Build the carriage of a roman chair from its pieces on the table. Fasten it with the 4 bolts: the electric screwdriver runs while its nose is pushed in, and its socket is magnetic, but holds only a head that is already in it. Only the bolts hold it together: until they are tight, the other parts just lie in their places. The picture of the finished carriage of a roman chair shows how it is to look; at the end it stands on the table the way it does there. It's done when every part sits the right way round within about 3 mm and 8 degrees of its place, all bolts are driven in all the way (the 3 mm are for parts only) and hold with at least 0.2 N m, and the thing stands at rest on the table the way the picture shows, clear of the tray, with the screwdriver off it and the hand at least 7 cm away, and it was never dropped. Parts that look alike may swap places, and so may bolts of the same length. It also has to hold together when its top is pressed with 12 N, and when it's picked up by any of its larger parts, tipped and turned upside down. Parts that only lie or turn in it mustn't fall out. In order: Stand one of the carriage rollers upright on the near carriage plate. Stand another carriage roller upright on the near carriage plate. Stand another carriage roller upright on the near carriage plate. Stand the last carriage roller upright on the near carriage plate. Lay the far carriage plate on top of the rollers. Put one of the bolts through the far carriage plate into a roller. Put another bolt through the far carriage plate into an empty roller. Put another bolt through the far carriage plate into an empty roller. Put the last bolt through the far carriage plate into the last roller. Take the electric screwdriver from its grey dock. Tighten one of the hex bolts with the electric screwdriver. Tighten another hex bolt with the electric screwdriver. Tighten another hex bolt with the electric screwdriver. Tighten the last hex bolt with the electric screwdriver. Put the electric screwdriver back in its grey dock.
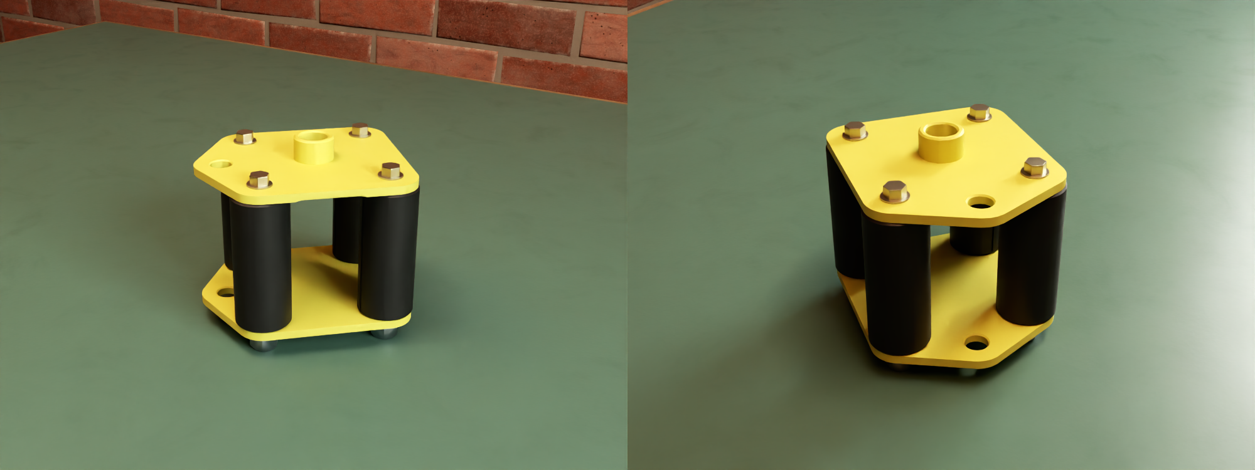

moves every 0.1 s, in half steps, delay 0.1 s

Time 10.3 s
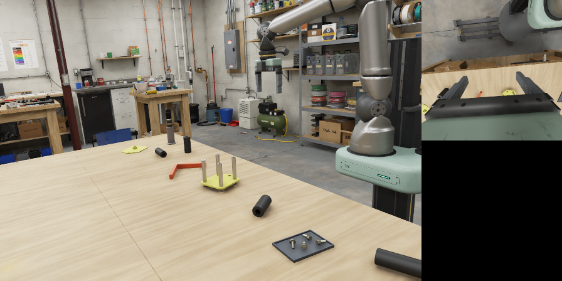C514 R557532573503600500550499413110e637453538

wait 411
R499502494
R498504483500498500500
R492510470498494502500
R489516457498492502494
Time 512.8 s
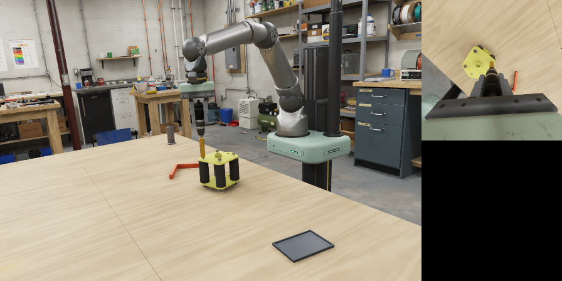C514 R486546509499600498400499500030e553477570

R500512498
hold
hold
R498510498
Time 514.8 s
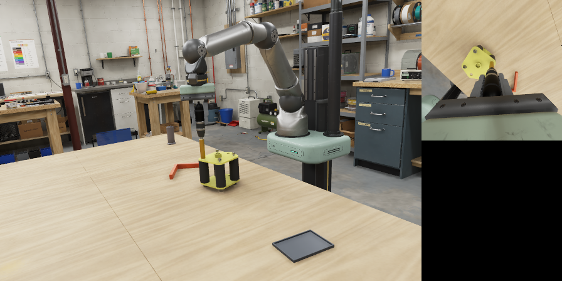C514 R486548509499600498400499500030e553477570

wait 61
R500510498
R500506498
R500502498
R500494498
R504484499
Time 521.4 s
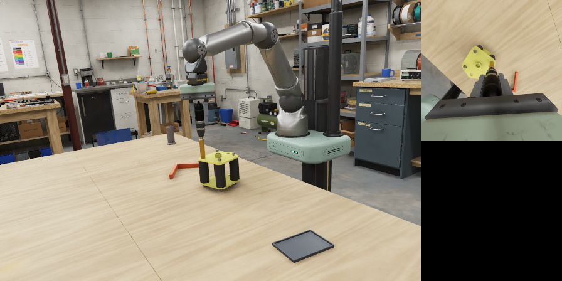C514 R486547509499600498400499500030e553477570

R519476498
R539468500
R561478503
R571488505
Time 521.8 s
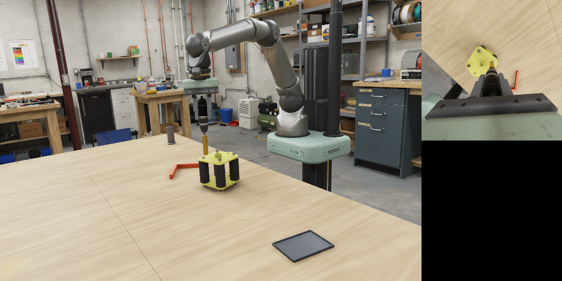C514 R491543508499600498400499500030e556474572

R579492505
R573498504
R556502504
R538504502
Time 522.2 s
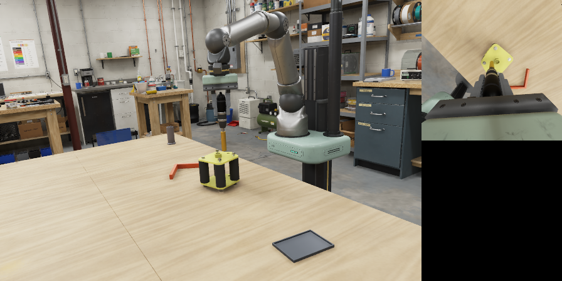C514 R507541509499600498400499500030e566467578

R522510503
R510514502
R502514500
R500512500
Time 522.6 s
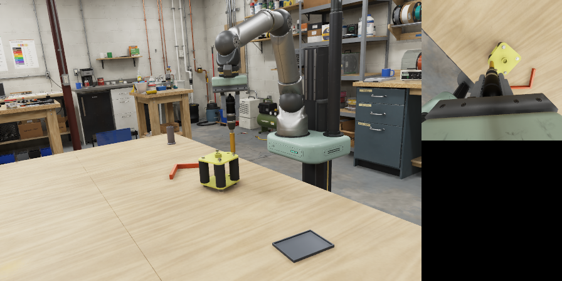C514 R513544510499600498400499500030e569465579

R500514500
R500516500
R498516500
R498516500
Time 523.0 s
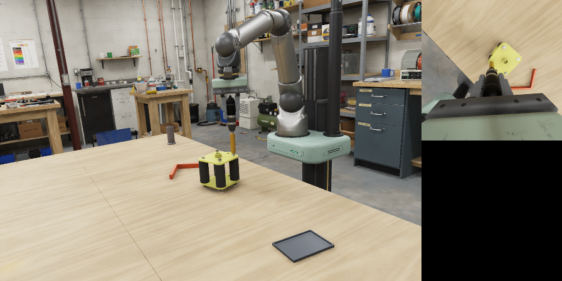C514 R513545510499600497400499500030e569465579

R498518500
hold
R500508502
R500510500
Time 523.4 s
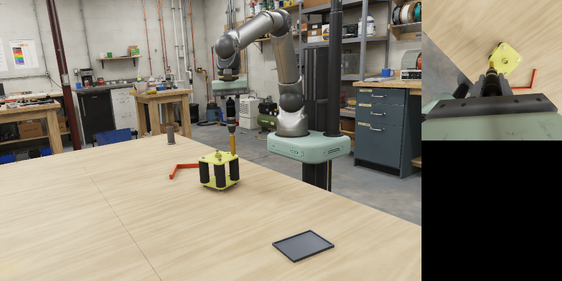C514 R513546510499600498400499500030e569466579

R500510500
R500510500
R500512500
hold
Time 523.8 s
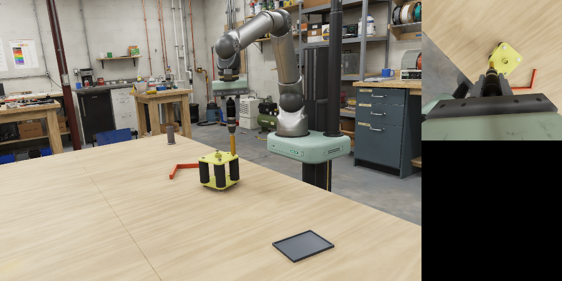C514 R513546510499600498400499500030e569466579

hold
R500512500
hold
R498512500
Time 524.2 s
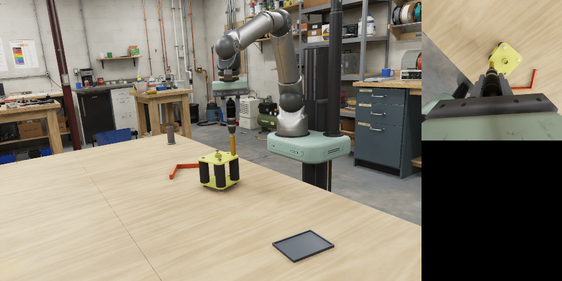C514 R513547510499600498400499500030e569466579

hold
R500512500
R500512500
R500514500
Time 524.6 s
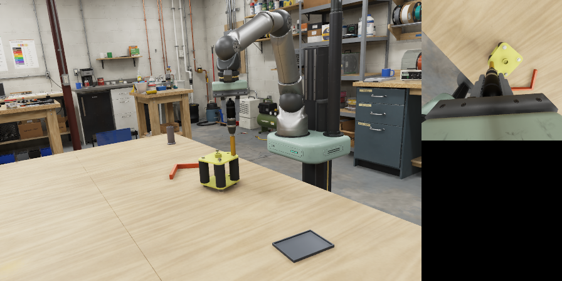C514 R513547510499600498400499500030e569466579

hold
hold
hold
hold
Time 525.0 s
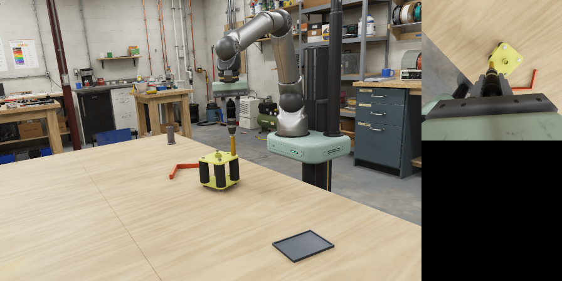C514 R513547510499600498400499500030e569466579

hold
R500512500
hold
hold
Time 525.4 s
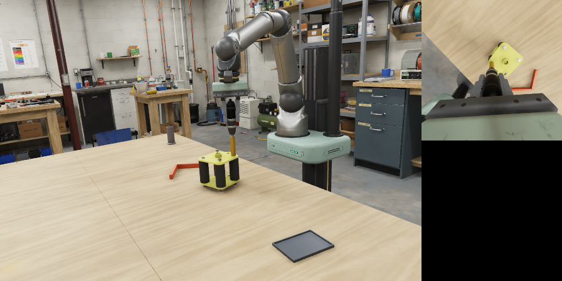C514 R513548510499600498400499500030e569466579

hold
hold
hold
hold
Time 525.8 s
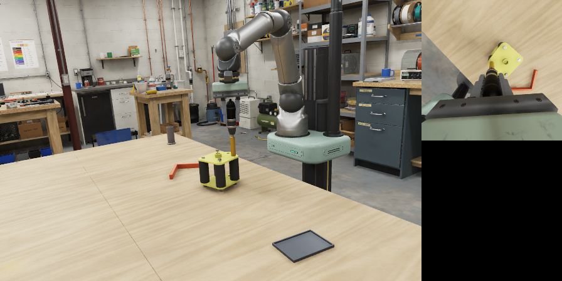C514 R513548510499600498400499500030e569466579

hold
hold
hold
hold
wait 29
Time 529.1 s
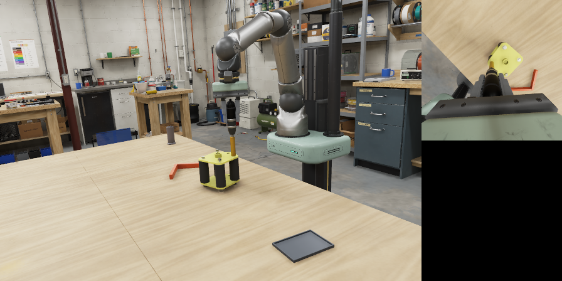C514 R513548510499600498400499500030e569466579

hold
hold
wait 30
R498506500
R498500500
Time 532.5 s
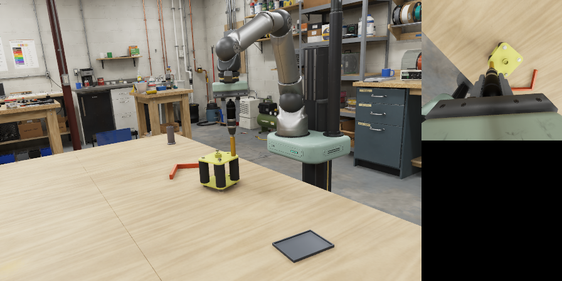C514 R513548510499600498400499500030e569466579

R498492498
R493482492
R483474482
R470470469
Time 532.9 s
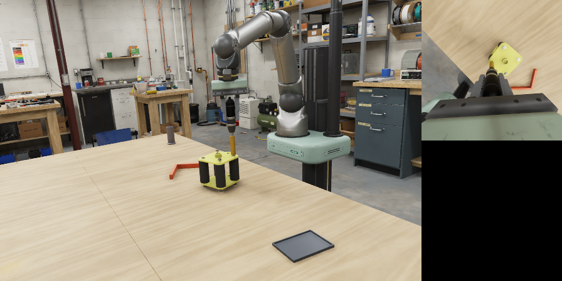C514 R512545509500600499400500500030e568466578

R462480457
R459490452
R463500461
R473504472
